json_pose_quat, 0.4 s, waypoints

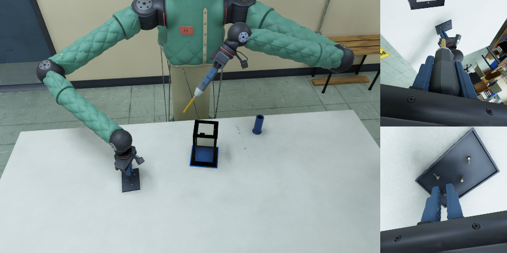R 739 -353 30, 0 0 -100, 92 -38 0, 10. L 610 0 411, 29 -59 -75, 83 -24 50, 32. Base. Camera 1534 -140 1114, -69 5 -72, 8 100 -1
{"right": {"position": [0.739, -0.353, 0.030], "rotation": [0.002, -0.832, -0.555, 0.001], "gripper": 0.010}, "left": {"position": [0.610, 0.000, 0.411], "rotation": [0.348, 0.785, 0.510, -0.042], "gripper": 0.032}, "base": [0.000, 0.000, 0.000]}

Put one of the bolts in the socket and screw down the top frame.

{"right": {"position": [0.738, -0.353, 0.015], "rotation": [0.002, -0.831, -0.557, 0.000]}, "left": {"position": [0.609, 0.000, 0.412], "rotation": [0.349, 0.785, 0.510, -0.042], "gripper": 0.018}}
